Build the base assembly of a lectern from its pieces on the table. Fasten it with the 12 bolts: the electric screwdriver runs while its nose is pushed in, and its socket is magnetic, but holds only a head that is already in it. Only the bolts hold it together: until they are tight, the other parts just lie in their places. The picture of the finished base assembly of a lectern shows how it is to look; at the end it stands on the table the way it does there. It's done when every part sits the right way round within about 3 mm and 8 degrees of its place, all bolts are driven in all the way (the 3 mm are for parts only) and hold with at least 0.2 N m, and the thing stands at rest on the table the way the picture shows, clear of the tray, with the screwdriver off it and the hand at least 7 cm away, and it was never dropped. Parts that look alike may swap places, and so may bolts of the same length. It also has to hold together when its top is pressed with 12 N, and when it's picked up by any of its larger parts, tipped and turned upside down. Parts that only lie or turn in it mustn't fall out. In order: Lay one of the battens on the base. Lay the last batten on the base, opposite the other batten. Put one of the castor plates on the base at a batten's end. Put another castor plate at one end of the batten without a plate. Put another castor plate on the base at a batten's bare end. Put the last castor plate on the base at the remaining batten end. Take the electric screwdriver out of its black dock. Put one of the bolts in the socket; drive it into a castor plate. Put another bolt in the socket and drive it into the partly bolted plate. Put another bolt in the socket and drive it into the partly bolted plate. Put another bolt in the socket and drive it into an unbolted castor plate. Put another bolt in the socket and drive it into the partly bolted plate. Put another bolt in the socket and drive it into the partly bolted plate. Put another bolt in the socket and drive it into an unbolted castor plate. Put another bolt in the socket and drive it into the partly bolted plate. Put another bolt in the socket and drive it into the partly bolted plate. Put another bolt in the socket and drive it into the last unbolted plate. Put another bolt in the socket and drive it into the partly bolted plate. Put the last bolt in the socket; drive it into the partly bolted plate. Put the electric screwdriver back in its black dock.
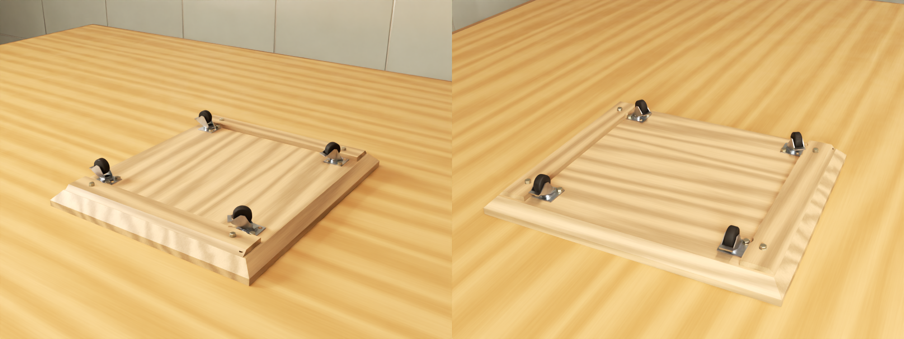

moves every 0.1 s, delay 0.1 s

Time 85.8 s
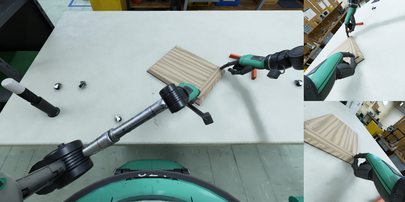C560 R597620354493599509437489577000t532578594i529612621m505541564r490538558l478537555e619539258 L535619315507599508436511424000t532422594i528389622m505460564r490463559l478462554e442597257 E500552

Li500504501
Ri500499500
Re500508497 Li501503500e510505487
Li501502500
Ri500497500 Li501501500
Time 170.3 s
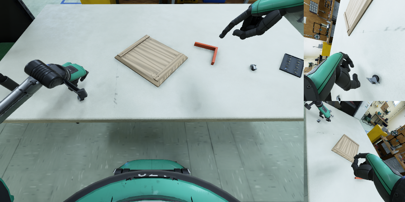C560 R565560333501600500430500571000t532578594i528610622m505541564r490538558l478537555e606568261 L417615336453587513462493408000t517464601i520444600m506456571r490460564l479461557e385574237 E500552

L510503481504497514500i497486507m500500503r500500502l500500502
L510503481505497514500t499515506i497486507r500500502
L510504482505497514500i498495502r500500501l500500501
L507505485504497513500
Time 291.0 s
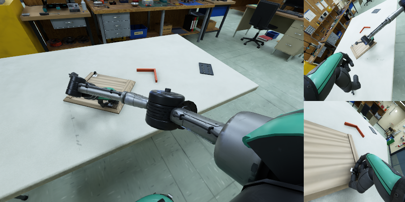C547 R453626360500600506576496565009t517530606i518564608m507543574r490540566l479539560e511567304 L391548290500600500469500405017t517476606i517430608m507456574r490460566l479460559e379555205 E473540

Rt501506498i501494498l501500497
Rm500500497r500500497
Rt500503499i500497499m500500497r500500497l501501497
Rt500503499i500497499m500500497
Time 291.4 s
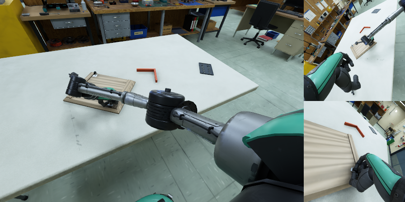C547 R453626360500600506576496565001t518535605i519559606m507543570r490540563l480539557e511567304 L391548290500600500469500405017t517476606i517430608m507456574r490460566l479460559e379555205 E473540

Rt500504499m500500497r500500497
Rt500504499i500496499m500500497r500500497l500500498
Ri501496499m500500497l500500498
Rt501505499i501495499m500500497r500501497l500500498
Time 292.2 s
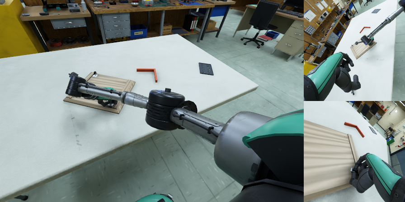C547 R453626360500600506576496565001t518536605i519559607m507545563r490542556l478542551e511567305 L391548290500600500469500405017t517476606i517430608m507456574r490460566l479460559e379555205 E473540

Rr500502499
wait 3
R500499500i501495498
R500497500
R500495500501500501500t500506498
R500494499502498501500
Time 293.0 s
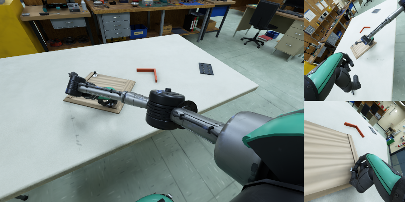C547 R453625360500600507576496565001t518536606i519559607m507545563r490543556l478542551e512567305 L391548290500600500469500405017t517476606i517430608m507456574r490460566l479460559e379555205 E473540

R501495499503495502500i500494497
R501496500503493502500
R500497500502495502500
R500499500501497501500
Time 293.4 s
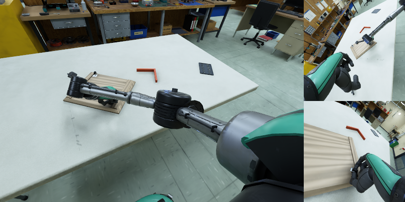C547 R453624360496599511570495571001t518536606i518559607m507545563r490543556l478542551e517569307 L391548290500600500469500405017t517476606i517430608m507456574r490460566l479460559e379555205 E473540

R500500500
hold
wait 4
R500501499
R500503499
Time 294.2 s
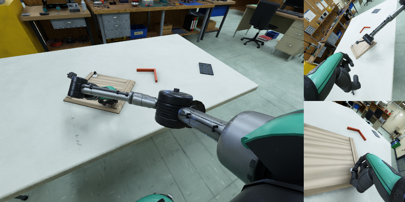C547 R453624360496599511570495572001t518536606i518559607m507545563r490543556l478542551e517569307 L391548290500600500469500405017t517476606i517430608m507456574r490460566l479460559e379555205 E473540

R500504500
R500503500
R501503500
R501503500
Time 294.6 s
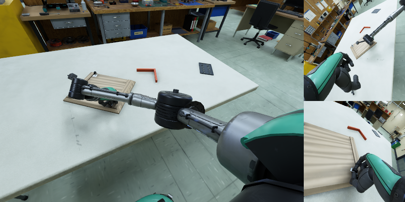C547 R453625359496599511570495572001t518536606i518559607m507545563r490543556l478542551e517569307 L391548290500600500469500405017t517476606i517430608m507456574r490460566l479460559e379555205 E473540

R501502500
R500502499
hold
Rt501506497
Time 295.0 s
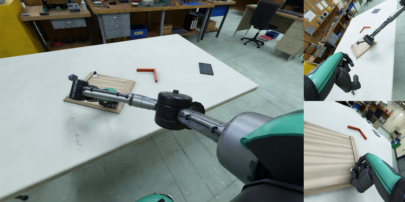C547 R453626359496599511570495572001t518536606i518559607m507545563r490543556l478542551e517570307 L391548290500600500469500405017t517476606i517430608m507456574r490460566l479460559e379555205 E473540

hold
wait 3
Re498516488
hold
hold
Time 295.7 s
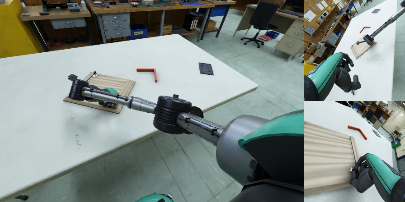C547 R453626359496599510570495572000t518537605i518558607m507545563r490543556l478542551e517573304 L391548290500600500469500405017t517476606i517430608m507456574r490460566l478460559e379555205 E473540

R500500500t500505498i501495498
Rt500503499i501497499
Rt500501500i500499500
Rt500498500i499501500m500500501
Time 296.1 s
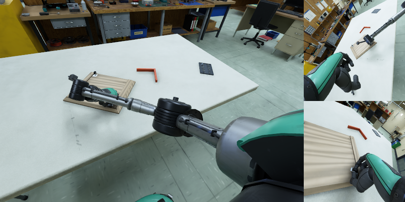C547 R453626359496599511570495572000t518537606i519558607m507545563r490543556l478542551e517573304 L391548290500600500469500405017t517476606i517430608m507456574r490460566l478460559e379555205 E473540

Rt500496501i499503500r500499501l500500501
Rt500496500i499504500
Rr500500501
Rt500498500i500502500m500499505r500499504l501498503
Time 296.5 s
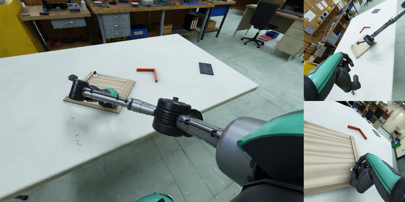C547 R453626359496599511570495572005t518533606i518562607m507545564r490542557l478542552e517573303 L391548290500600500469500405017t517476606i517430608m507456574r490460566l479460559e379555205 E473540

Rt500498500m500498507r500499505l501499504
Rt500496500i500503500m500499507r500499505l501499504
Rm499500505r500499505l500499504
Rt500497501m499501504r500499504l500499503
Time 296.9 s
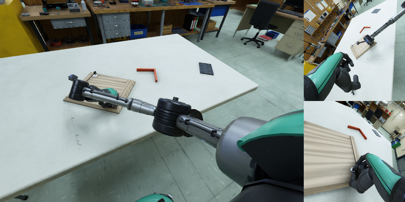C547 R453626359496599511570495572009t518530606i518564607m507543572r490541563l479540557e517573303 L391548290500600500469500405017t517476606i517430608m507456574r490460566l479460559e379555205 E473540

hold
R500498500r500500502l500500501
R501496500
R501493499
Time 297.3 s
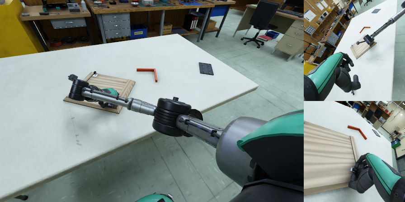C547 R453626359496599511570495572011t518529607i518565608m506544574r490540566l478539559e517573304 L391548290500600500469500405017t517476606i517430608m507456574r490460566l479460559e379555205 E473540

R501489498
R504486501500497500500t499498500i499502500
R516486507499491499500
R528488513497485498500t499496500i499504500
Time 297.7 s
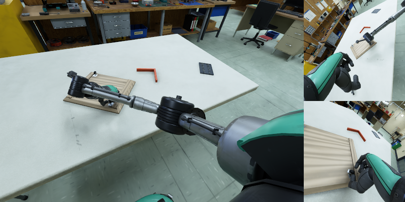C547 R457620360496599510565495576013t517527607i517567608m506544574r490540566l478539559e522574306 L391548290500600500469500405017t517476606i517430608m507456574r490460566l479460559e379555205 E473540

R536491518496482498500t500497500
R539493520496480498500e551496515
R539493521496479497500
R536492520496480497500
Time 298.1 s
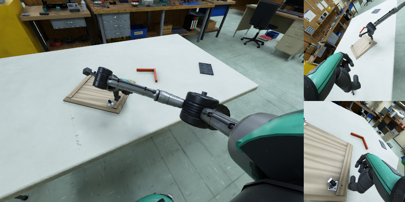C547 R472617368498600504540497591017t517524607i517570608m506544574r490540566l478539559e543573312 L391548290500600500469500405017t517476606i517430608m507456574r490460566l479460559e379555205 E473540

R529495515497484498500
R519497510498489499500
R509498504
hold
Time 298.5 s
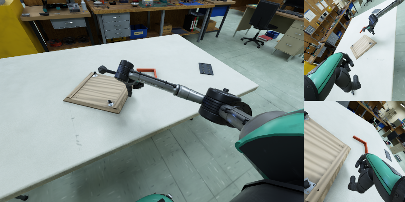C547 R481616373500600500524500597017t517524607i517570608m506544574r490540566l478539559e554571313 L391548290500600500469500405017t517476606i517430608m507456574r490460566l479460559e379555205 E473540

hold
hold
hold
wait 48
R499500500500498500500
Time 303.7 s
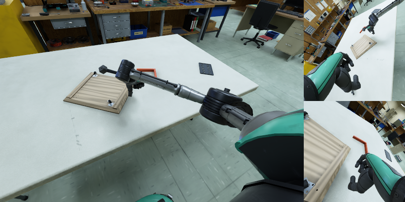C547 R481616373500600500524500597017t517524607i517570608m506544574r490540566l478539559e554571313 L391548290500600500469500405017t517476606i517430608m507456574r490460566l479460559e379555205 E473540

R496499500500494500500
R492499499500489500500
R487498498500483500500
R484497497500478500500
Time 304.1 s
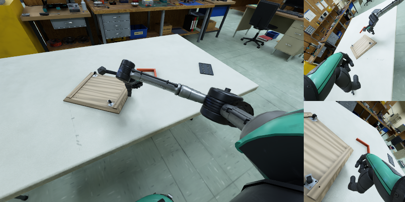C547 R478615372500600500508500600017t517524607i517570608m506544574r490540566l478539559e555571313 L391548290500600500469500405017t517476606i517430608m507456574r490460566l479460559e379555205 E473540

R483496496501477501500
R483496496500477501500e506494503
R483497497500477501500
R483497497500477500500
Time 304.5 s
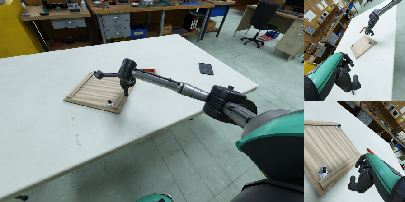C547 R470614371500600500474500596017t517524607i517570608m506544574r490540566l478539559e557569315 L391548290500600500469500405017t517476606i517430608m507456574r490460566l479460559e379555205 E473540

R483497497500477500500
R483496497500477501500
R484497497500477501500
R483497496500476501500
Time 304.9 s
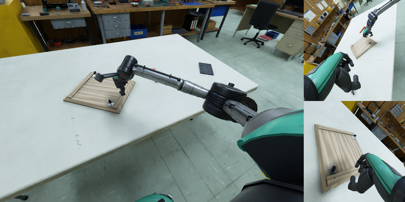C547 R463613369500600500442500582017t517524607i517570608m506544574r490540566l478539559e556567315 L391548290500600500469500405017t517476606i517430608m507456574r490460566l479460559e379555205 E473540

R483497495500476501500
R484497496500478501500
R487497497501483500500
R491498498501489500500
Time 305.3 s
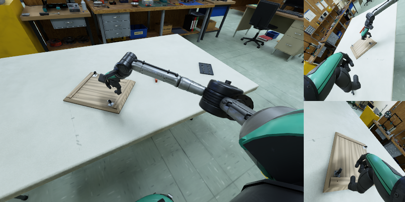C547 R456612368500600500419500559017t517524607i517570608m506544574r490540566l478539559e552566316 L391548290500600500469500405017t517476606i517430608m507456574r490460566l479460559e379555205 E473540

R496499499500494500500
hold
hold
hold
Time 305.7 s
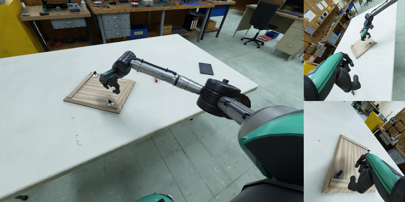C547 R455612368500600500416500555017t517524607i517570608m506544574r490540566l478539559e551565317 L391548290500600500469500405017t517476606i517430608m507456574r490460566l479460559e379555205 E473540

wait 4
B501504500
B503511500
B505519500
R497500499500500500500 B507526500
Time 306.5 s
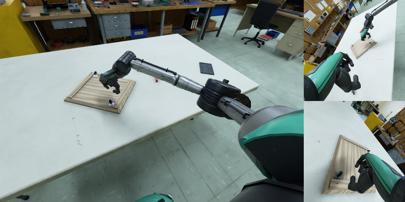C547 R455612368500600500417500555017t517524607i517570608m506544574r490540566l478539559e549565316 L391548290500600500468500405017t517476606i517430608m507456574r490460566l479460559e377555205 E473540

B510534500
B512540500
B513546500
B514552500
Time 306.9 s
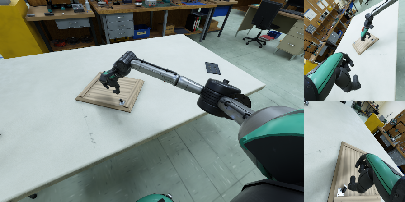C547 R455612368500600500416500555017t517524607i517570608m506544574r490540566l478539559e548566316 L391548290500600500469500405017t517476606i517430608m507456574r490460566l479460559e376555204 E473540

B516557500
B517561500
B518565500
B519567500
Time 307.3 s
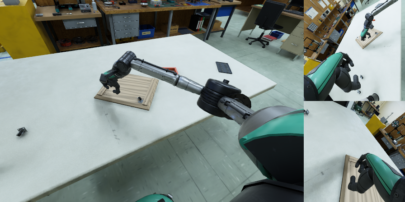C547 R455612368500600500416500555017t517524607i517570608m506544574r490540566l478539559e547566316 L391548290500600500469500405017t517476606i517430608m507456574r490460566l479460559e375555204 E473540

B520568500
B519569500
B519568500
B519567500
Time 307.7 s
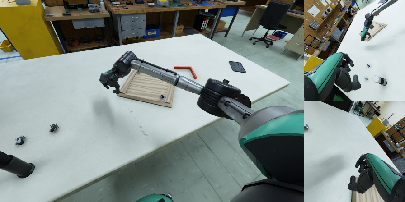C547 R455612368500600500417500555017t517524607i517570608m506544574r490540566l478539559e548566316 L391548290500600500469500405017t517476606i517430608m507456574r490460566l479460559e375555204 E473540

B518565500
B517561500
B516557500
B515553500
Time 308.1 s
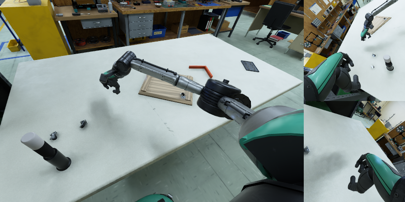C547 R455612368500600500416500555017t517524607i517570608m506544574r490540566l478539559e549566316 L391548290500600500469500405017t517476606i517430608m507456574r490460566l479460559e377555205 E473540

B513547500
B512540500
B510534500
B507527500
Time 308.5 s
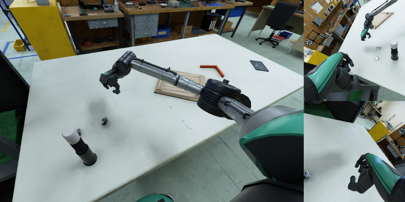C547 R455612368500600500416500555017t517524607i517570608m506544574r490540566l478539559e550566317 L391548290500600500469500405017t517476606i517430608m507456574r490460566l479460559e378555205 E473540

B505519500
B503512500
hold
hold
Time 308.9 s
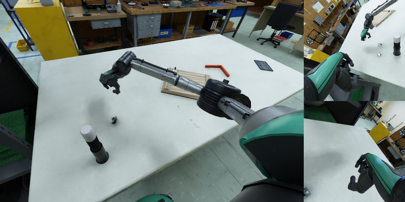C547 R455612368500600500416500555017t517524607i517570608m506544574r490540566l478539559e552566317 L391548290500600500469500405017t517476606i517430608m507456574r490460566l479460559e380555205 E473540

hold
hold
hold
hold
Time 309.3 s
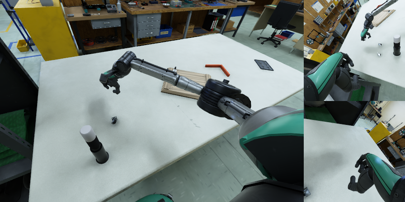C547 R455612368500600500417500555017t517524607i517570608m506544574r490540566l478539559e551566316 L391548290500600500469500405017t517476606i517430608m507456574r490460566l479460559e379555205 E473540

hold
hold
hold
hold
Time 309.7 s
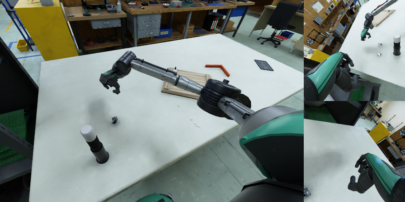C547 R455612368500600500416500555017t517524607i517570608m506544574r490540566l478539559e551566317 L391548290500600500469500405017t517476606i517430608m507456574r490460566l479460559e379555205 E473540

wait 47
Rt500498504i499503506
Rt501489513i498514515
Rt500475517i498527516
Rt499468512i500530509
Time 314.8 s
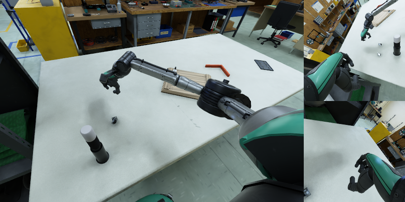C547 R455612368500600500416500555029t518518616i515580620m506544574r490540566l478539559e551566317 L391548290500600500469500405017t517476606i517430608m507456574r490460566l479460559e379555205 E473540

Rt499476504
Rt498488500i501509499
Rt499495499
Rt499498499
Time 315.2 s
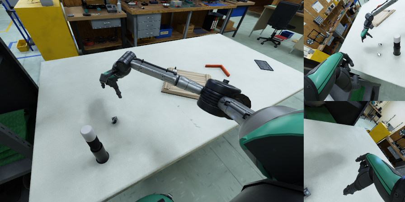C547 R455612368500600500416500555070t516489624i515606624m506544574r490540566l478539559e551566317 L391548290500600500469500405017t517476606i517430608m507456574r490460566l479460559e379555205 E473540

hold
hold
hold
hold
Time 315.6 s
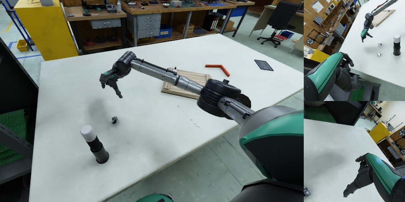C547 R455612368500600500416500555071t515488623i515604624m506544574r490540566l478539559e551566317 L391548290500600500469500405017t517476606i517430608m507456574r490460566l479460559e379555205 E473540

R501500497502498500500t500505502i500498501
R502501491505494500500t500512503i500492502m500500499r500500499l500500499
R503503483508489499500t500523504i500480504m501500497r500500497l500500498
R505504475511485498500t501538501i501463502l501500497
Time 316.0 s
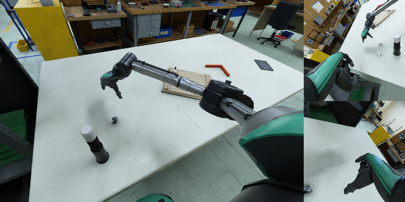C547 R456612364500600507412497547054t515500626i515595627m506544573r490541565l478539558e555566316 L391548290500600500469500405017t517476606i517430608m507456574r490460566l479460559e379555205 E473540

R507504472514483498500t501536498i501464500m500500497r500500497
R508504471514481499500t502536492i503465494m500500497r500500497l501501498
R508504472514481499500t499500499i499503499m500499503r500500502l500500502
R508505472514481498500t499491500i498508499r500500502l500499504
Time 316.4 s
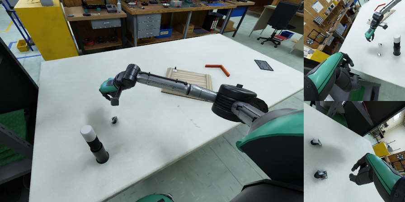C547 R459614353497596528403491521000t517540622i518556625m506544570r491540562l479540556e565568313 L391548290500600500469500405017t517476606i517430608m507456574r490460566l479460559e379555205 E473540

R508506472514481498500t498489502i497510501m500500504r499500503l500499504
R508506473514482498500t499491500i499506499r500500502
R509506472514482498500t500492500i500506500
R508506472514481499500i500506500r500500501
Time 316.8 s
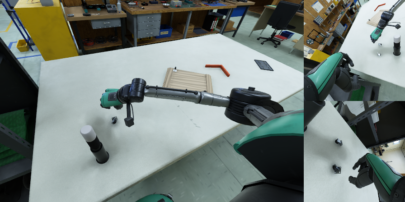C547 R462616341490588547401493491017t515524624i515570625m506544574r490540566l479539560e574567310 L391548290500600500469500405017t517476606i517430608m507456574r490460566l479460559e379555205 E473540

R508507471514481499500t500497500
R509506472514481498500
R507508479512484498500
R503512489509488499500
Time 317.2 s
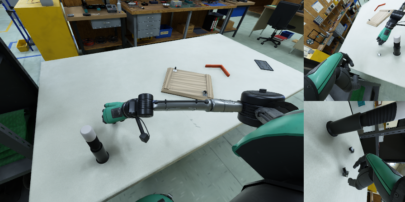C547 R465619331477577559407500464022t515521624i515573626m506544574r490540566l479539560e580566308 L391548290500600500469500405017t517476606i517430608m507456574r490460566l479460559e379555205 E473540

R499515499505493500500
R497514507502497500500
R496511509
R497507507
